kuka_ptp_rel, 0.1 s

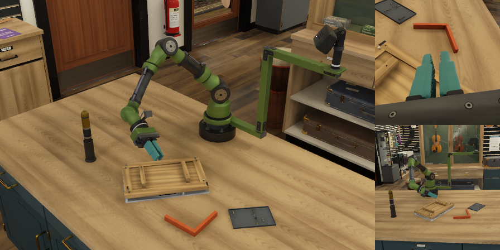R joints 38 43 36 101 36 67 13, 461 117 148, 15 90 -40, 94 -1 34, 12. Camera 1329 1145 1051, -61 -61 -50, -71 70 0

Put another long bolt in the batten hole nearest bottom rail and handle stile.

PTP_REL {A1 -1.77, A2 -0.16, A3 -0.02, A4 -1.35, A5 -2.81, A6 0.50, A7 -0.15}
